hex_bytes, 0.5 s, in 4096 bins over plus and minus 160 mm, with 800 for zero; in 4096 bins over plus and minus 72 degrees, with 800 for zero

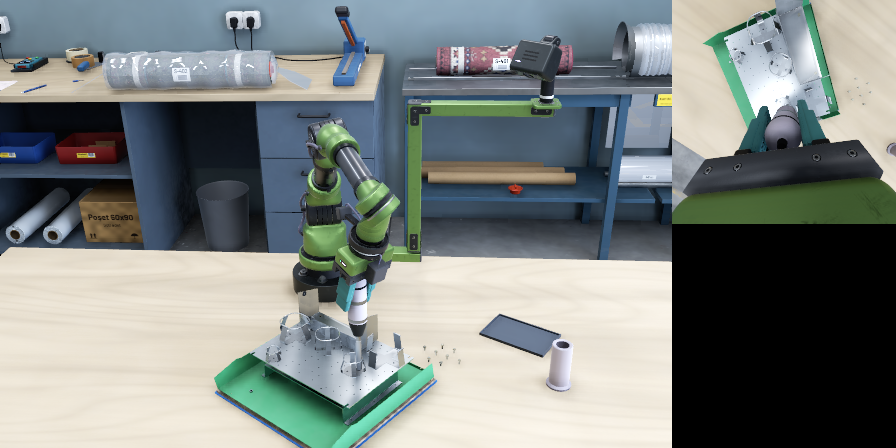R 6 677 1126, -20 95 25, 78 0 62, 38. Camera 907, -2 42 91, 100 4 0

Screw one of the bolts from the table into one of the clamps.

7E6802846800800800B2D
